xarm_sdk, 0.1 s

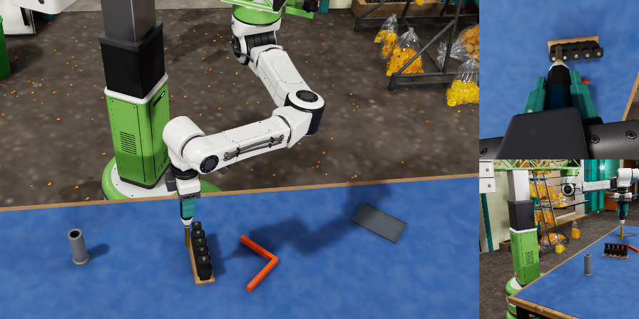R 360 -551 289, 0 0 -100, -62 79 0, 30. Base. Camera 751 -1339 1275, -23 69 -68, 93 36 5
arm.set_servo_cartesian([360.1, -550.6, 289.3, 180.0, 0.0, -141.9])
arm.set_gripper_position(268)
base.move(0.0, 0.0, 0.0)

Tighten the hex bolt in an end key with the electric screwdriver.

arm.set_servo_cartesian([394.7, -542.9, 283.0, 180.0, 0.0, -145.9])
arm.set_gripper_position(0)
base.move(0.2, 0.1, 0.0)
